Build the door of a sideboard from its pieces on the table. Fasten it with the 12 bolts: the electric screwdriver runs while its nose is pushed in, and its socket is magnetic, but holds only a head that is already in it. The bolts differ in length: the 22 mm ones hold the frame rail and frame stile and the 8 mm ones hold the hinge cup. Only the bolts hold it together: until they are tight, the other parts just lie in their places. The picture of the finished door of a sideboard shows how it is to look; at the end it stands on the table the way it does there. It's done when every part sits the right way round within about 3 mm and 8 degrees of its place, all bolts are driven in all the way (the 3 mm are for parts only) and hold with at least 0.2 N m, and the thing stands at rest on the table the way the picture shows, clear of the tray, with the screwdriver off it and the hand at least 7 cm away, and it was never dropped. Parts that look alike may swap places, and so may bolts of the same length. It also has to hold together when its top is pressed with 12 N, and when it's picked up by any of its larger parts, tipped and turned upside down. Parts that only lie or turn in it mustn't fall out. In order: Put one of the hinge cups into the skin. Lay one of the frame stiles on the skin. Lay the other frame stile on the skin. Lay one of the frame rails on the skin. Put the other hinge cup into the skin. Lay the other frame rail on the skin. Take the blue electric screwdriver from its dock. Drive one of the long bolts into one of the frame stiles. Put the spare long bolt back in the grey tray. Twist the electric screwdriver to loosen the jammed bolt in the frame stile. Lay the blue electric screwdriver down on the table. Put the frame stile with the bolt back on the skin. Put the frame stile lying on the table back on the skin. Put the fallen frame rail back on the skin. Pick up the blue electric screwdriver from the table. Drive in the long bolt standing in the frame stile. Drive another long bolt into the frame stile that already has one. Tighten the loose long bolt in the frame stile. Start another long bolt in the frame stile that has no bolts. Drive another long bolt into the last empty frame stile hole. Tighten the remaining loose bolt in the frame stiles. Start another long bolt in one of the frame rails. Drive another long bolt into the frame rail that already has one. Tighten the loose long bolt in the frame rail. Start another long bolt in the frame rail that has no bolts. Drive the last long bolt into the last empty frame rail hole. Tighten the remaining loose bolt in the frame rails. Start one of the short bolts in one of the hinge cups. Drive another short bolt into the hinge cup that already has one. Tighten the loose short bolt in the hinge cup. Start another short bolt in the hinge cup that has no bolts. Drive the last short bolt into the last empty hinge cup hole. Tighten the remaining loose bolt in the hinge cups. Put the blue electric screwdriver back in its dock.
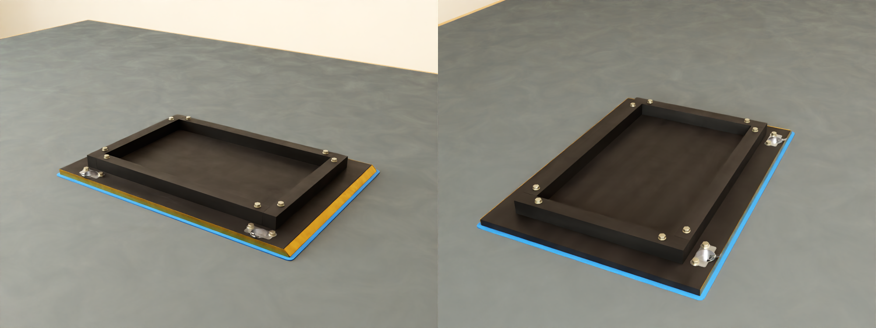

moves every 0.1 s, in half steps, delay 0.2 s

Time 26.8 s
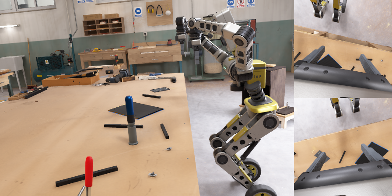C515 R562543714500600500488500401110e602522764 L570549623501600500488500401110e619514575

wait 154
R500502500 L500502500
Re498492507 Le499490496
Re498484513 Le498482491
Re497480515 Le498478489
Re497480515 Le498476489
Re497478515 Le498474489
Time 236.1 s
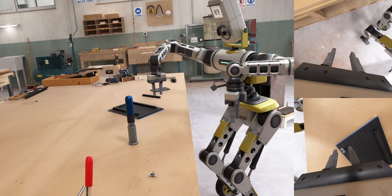C515 R511598647500600500407500464034e542528711 L587597512501600500558499581045e658543498

R499500493 L506500498500498500500 B500500508
R498500483500496500500 L516500494500496500500 B500500518
R496500471500494500500 L525500489500494500500 B500500528
R497500466500492500500 L532500488500492500500 B500500537
R498500464500492500500 L536500490500492500500 B500500545
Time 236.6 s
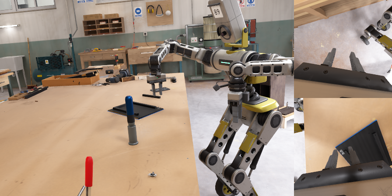C515 R511598642500600500408500461034e539528707 L592597510501600500555499584045e663544499

R500500466500492500500 L535500491500492500500 B500500553
R502500466500492500500 L533500492500492500500 B500500560
R504500468500492500500 L530500495500492500500 B500500567
R504498470500494500500 L529500496500494500500 B500500572
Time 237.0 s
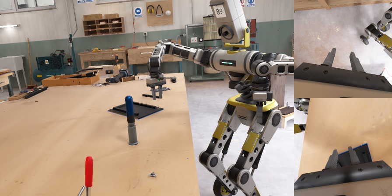C515 R510598619500600500417500444034e527527687 L614597504500600501538499592045e686549506

R503500476500494500500 L526500499500494500500 B500500577
R504500480 L523500502 B500500580
R505500485498496501500 L515500503500496500500 B500500582
R506500489 L511500501 B500500583
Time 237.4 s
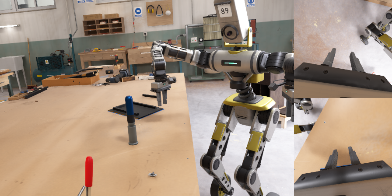C515 R516598587500600500434500425034e517527657 L647597503500600501513499599045e715553524

R505500493500498500500 L507500502500498497500 B500500583
B500500581
R498500501 L497500500500500500500 B500500579
R495500507 L495500497 B500500576
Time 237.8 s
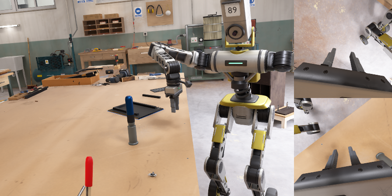C515 R529598560500600500453500412034e514527625 L676597509500600501490499599045e739554549

R494500508500502500500 L492500497500502500500 B500500572
R491500511500504500500 L486500493500504500500 B500500566
R485500513500506500500 L484500490500504500500 B500500559
R480500517499506498500 L481500487500506500500 B500500552
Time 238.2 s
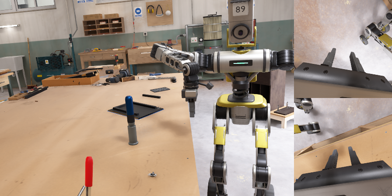C515 R549598536500600500477500403034e517527599 L704597523500600501465499594045e754554573

R479500518499506498500e487496525 L478500484500506500500 B500500544
R476500518500506500500 L476500481502506499500 B500500535
R475500519500508500500 L475500480500508500500 B500500526
R471500522500508500500 L472500477500508500500 B500500517
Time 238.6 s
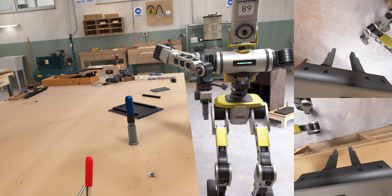C515 R561598527501600500489500401034e520527584 L716597532500600500454499589045e760551588

R469500522500508500500 L472500477500508500500
R470500521500508500500 L472500477500508500500 B506500501
R476502518500508500500 L476500481500508500500 B516500500
R487502509 L485500486 B529500500
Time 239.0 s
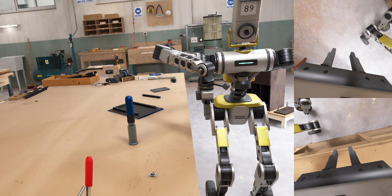C515 R560597527500600500489500401034e518528584 L715597532500600501454499589045e760546587

R494502502 L493502492500502500500 B541500500
R497500500 B551500500
B558500500
L500500497 B563500499
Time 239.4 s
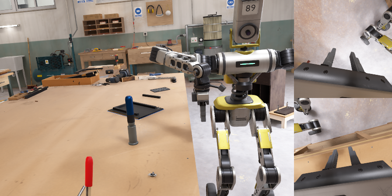C515 R556597519500600499485499401034e514529577 L711597518500600501458499591045e757544572

R500500500 L499500498 B565500499
B565500499
B562500500
B557500500
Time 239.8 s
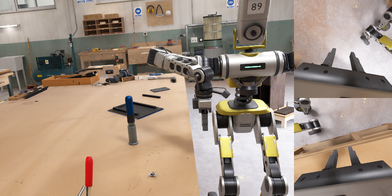C515 R552598497500600500485500401034e511529551 L707597495500600501458499591045e754544546

B549500500
L501500502 B539500499
B528500499
B516500500
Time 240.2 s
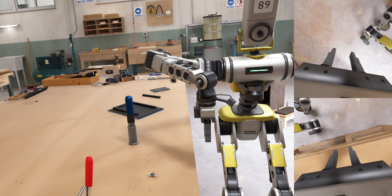C515 R549598469500600500485500401034e508529527 L704597467500600501458499591045e751544521

L500498500 B505500497
R492498509500504500500 L490498495500502500500 B499500484
R474500522500508500500 L474498483500508500500e486478472 B499500465
R458502534500512500500 L455500470500512500500 B500500449
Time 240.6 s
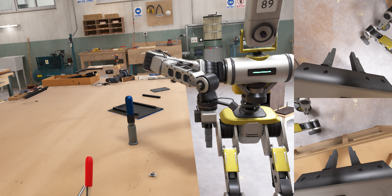C515 R547598461500600500484500401034e507529519 L702597459500600501458499591045e750544513

R457502539500514500500 L448500468500514500500 B501500440
R470500536500510500500 L459500480500512500500 B501500440
R487500519 L479498491 B500500447
R505500496 L504500502498498501500 B500500461
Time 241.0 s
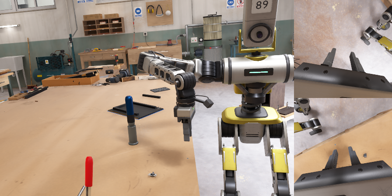C515 R532598476500600500467500405034e499532545 L684597448500600501474499597045e737539489

R519498473501494502500 L533500511498492501500 B500500480
R532498454500488500500e512476444 L553502518500488500500
R533500453500486500500 L555502518500486500500
R522500465500490500500 L540500516500490500500
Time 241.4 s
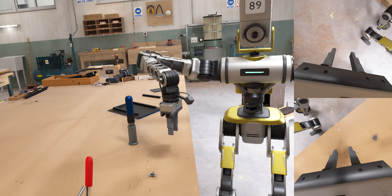C515 R520598492500600500453500412034e498532560 L666597440500600501490499599045e728539477

R511502482500494500500 L518500508
L505500503
R502500499
hold
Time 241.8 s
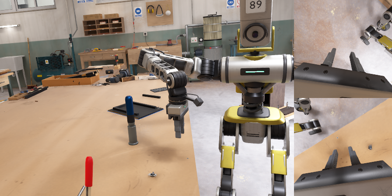C515 R526598484500600500460500408034e501529551 L675597443500600501483499598045e734543484

L502500499
hold
L500500500500498500500
L500500500500500500500
hold
L500500500
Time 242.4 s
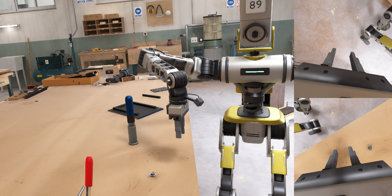C515 R526598484500600500460500408034e501529550 L675597443500600501482499598045e734543484

hold
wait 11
R499500498500496500513
R497502497500488500500
R493504495500472500500
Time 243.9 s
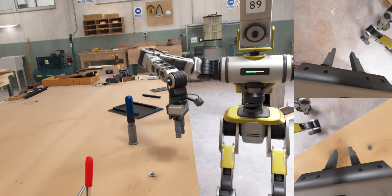C515 R526598484500600500460500408036e501529551 L675597443500600501483499598045e734543484

R488506492500454500500
R484506488500440500500
R481508484500432500500
R481510484500426500500e502504490
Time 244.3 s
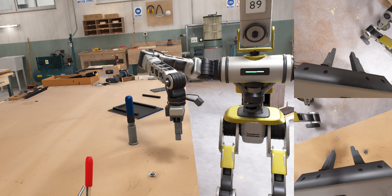C515 R524599483500600500485500401047e501530550 L675597443500600501483499598045e734543484

R480510486500424500500
R480508486500424500500
R481508484500424500500
R481508484498424501500
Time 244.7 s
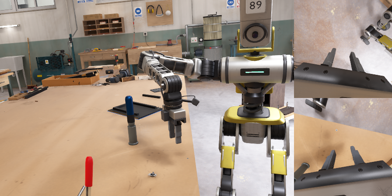C515 R520600480500600500531500405047e501532548 L675597443500600501483499598045e734544484

R480508486498424501500e501504492
R480508486500424500500
R480508486500424500500
R481510484500424500500
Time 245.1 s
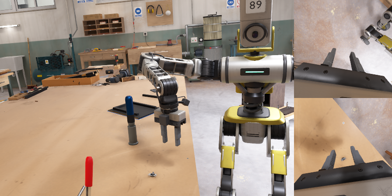C515 R516602476500600500581500441047e501534546 L675597443500600501483499598045e734543484

R480508483500424500500
R480508483500422500500e504504486
R481508484498422501500
R480510486498424501500
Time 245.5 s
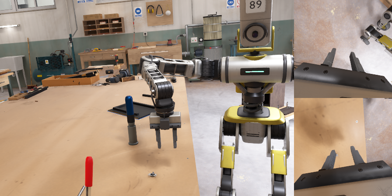C515 R511604473500600500600500493047e501536544 L675597443500600501483499599045e734543484

R480510486500424500500
R480508486500424500500
R481508484500424500500e504504486
R480508486498424501500
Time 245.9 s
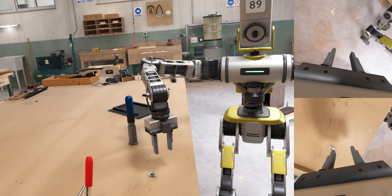C515 R507606470500600500588500548047e501538541 L675597443500600501483499599045e734543484

R480510486498424501500
R480510486500424500500
R481508484500424500500
R481508484500424500500e508506485
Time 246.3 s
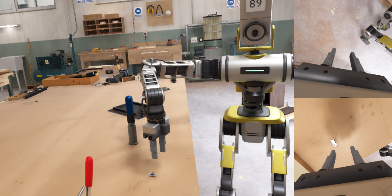C515 R503608467500600500549500587047e502540538 L675597443500600501483499598045e734542484

R480510486498424501500
R480508486498426501500
R482508489500434500500
R486506491500448500500
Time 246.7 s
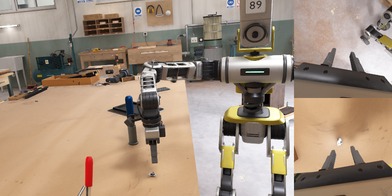C515 R499610463500600499496501600047e503542535 L676597443500600501483499598045e735544484

R491504492500464500500
R493502495498480501500
hold
hold
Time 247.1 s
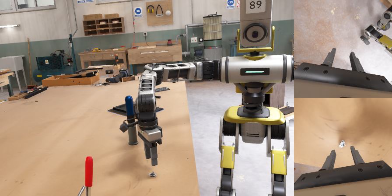C515 R496611462500600500464500593047e504545533 L675597443500600501483499598045e734543484

R500500500500500500500
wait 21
R493500504500498500500
R484500509500494500500e498494507
R469502516498490501500
R456502520496486501500
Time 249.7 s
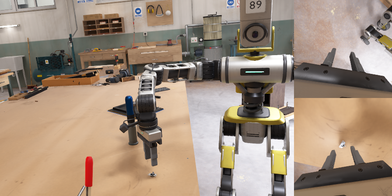C515 R495611461500600499460501592047e504545533 L675597443500600501483499598045e734543484

R447504525494482502500
R441506527495482504500
R440504528495480504500
R440504528494480502500
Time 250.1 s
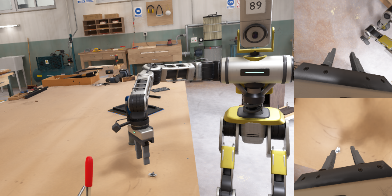C515 R487612466499600497452502587047e502545537 L675597443500600501483499598045e734544484

R440506528494480502500e491502521
R439508527497480503500
R442508524495480504500
R447510522495482504500
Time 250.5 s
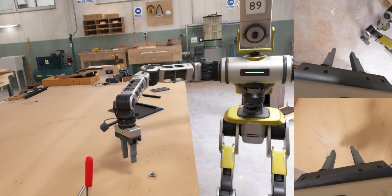C515 R474613472498600493439504579047e500546542 L675597443500600501483499598045e734544484

R466512516495482504500
R491514505495480504500
R522516492495480504500
R544514480497480505500
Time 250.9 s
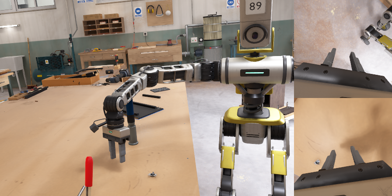C515 R463615476497599489429505570047e499549545 L675597443500600501483499598045e734544484

R554508474497480505500
R557504471495482504500e498492501
R560504472495482504500 Le500492500
R560506472495480504500e502494496
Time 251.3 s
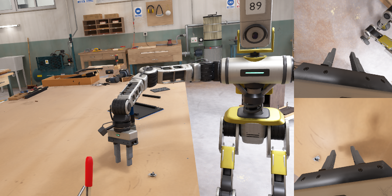C515 R471617473495599486419504558047e498549547 L675597443500600501483499598045e734544484

R560508472497480505500
R559502470495480507500
R556508473497482505500
R549508474497484503500
